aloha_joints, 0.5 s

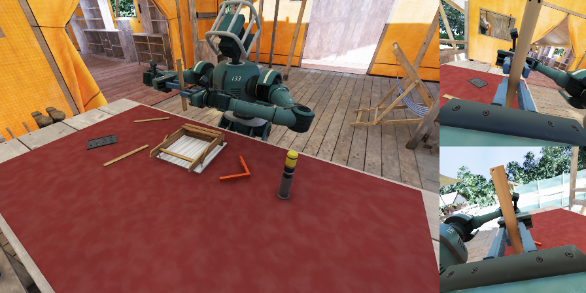R joints 88 66 -75 120 -9 38 -72, 382 -74 323, 0 100 0, 100 0 1, 29. L joints 87 45 -80 119 -21 19 -66, 382 -53 296, -1 -100 1, -100 1 0, 21. Torso joints 245. Base. Camera 996 571 598, -67 -48 -57, -57 82 -2
[1.512, 0.791, -1.389, 2.080, -0.373, 0.328, -1.145, 0.19, 1.538, 1.160, -1.316, 2.086, -0.160, 0.663, -1.249, 0.26, 0.245, 0.000, 0.000, 0.000]

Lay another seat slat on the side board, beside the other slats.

[1.511, 0.791, -1.389, 2.080, -0.373, 0.328, -1.145, 0.14, 1.537, 1.158, -1.315, 2.082, -0.160, 0.667, -1.250, 0.14, 0.245, 0.000, 0.000, 0.000]
